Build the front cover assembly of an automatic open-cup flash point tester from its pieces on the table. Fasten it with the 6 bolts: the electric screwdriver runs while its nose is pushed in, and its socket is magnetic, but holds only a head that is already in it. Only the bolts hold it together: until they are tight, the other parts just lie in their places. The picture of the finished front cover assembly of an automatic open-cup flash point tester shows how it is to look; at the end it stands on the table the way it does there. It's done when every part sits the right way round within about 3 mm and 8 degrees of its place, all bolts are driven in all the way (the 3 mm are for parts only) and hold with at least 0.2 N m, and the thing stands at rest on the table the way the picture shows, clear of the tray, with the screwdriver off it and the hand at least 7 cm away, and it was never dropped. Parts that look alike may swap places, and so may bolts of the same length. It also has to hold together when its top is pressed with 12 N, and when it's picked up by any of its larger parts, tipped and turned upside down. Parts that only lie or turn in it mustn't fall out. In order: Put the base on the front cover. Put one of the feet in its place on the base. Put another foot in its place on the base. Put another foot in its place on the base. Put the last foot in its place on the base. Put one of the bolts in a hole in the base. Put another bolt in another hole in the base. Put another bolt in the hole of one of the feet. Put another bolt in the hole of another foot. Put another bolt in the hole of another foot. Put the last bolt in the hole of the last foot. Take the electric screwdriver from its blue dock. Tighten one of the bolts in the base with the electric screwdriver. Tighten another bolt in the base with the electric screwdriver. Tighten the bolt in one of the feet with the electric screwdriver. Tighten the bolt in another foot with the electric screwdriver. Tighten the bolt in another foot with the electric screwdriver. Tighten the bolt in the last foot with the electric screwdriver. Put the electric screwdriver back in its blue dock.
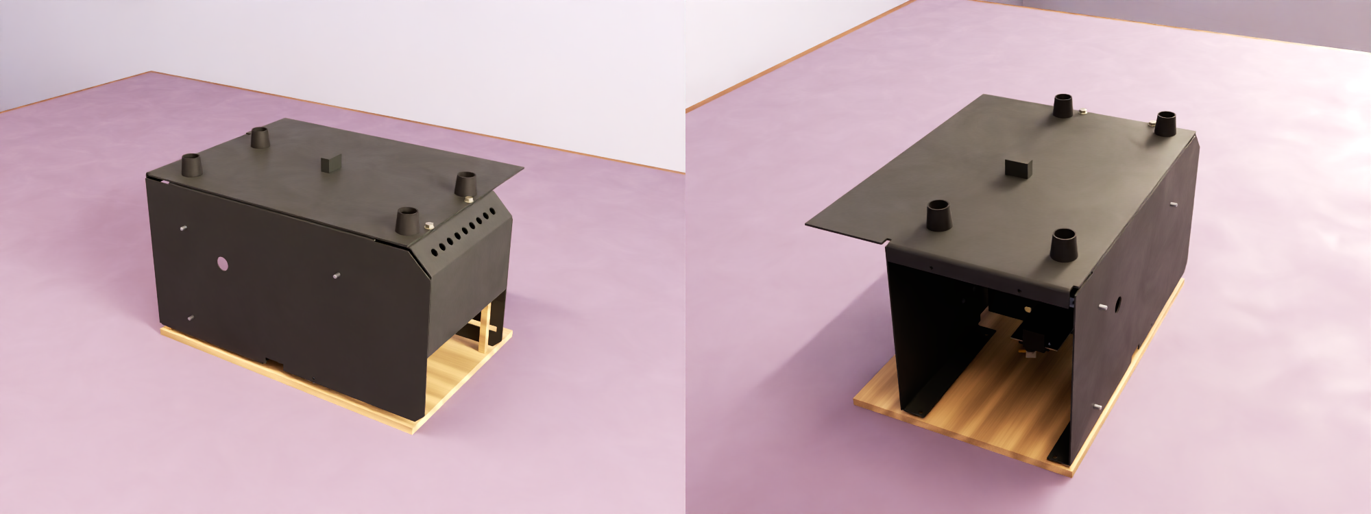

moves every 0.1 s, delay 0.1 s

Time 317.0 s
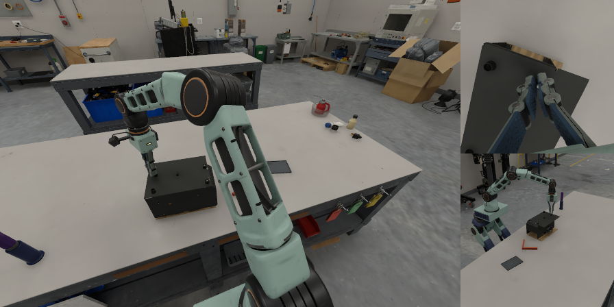C540 R421626373495600494426500568005e492532325

hold
hold
hold
hold
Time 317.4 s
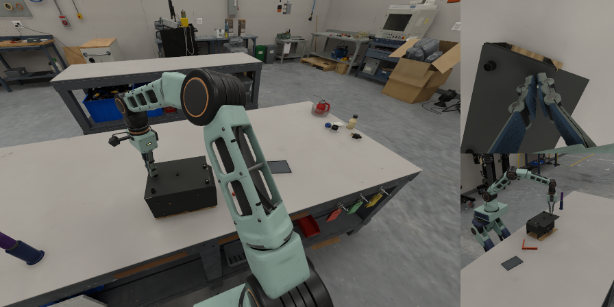C540 R421626373495600494426500568005e491532325

hold
hold
R500499501
R499499501
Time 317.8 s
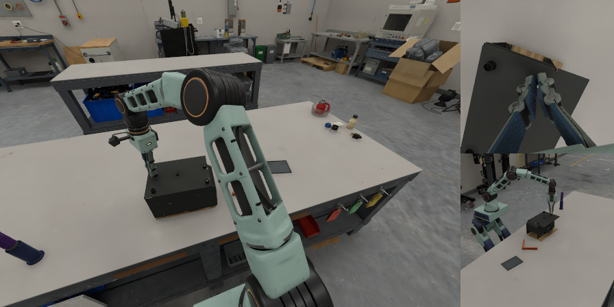C540 R421626373495600494426500568005e491532325

R499499501501500501500
R500500500
R500501500500500500500
R500503500
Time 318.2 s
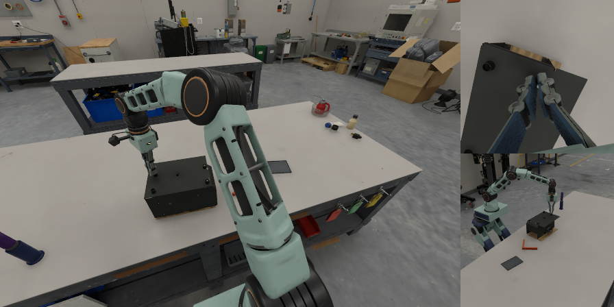C540 R420625373494600495426499568005e492532325

R500503501
R500502500
R500502500
hold
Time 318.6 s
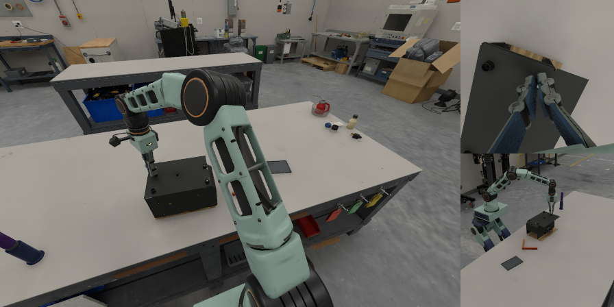C540 R420626373495600495426500568005e491532325

hold
hold
hold
hold
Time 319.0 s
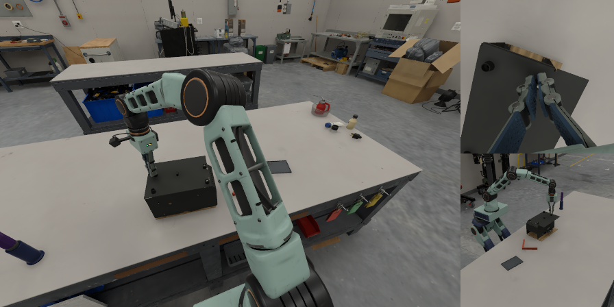C540 R420627373495600495426500568005e491532325

hold
hold
hold
hold
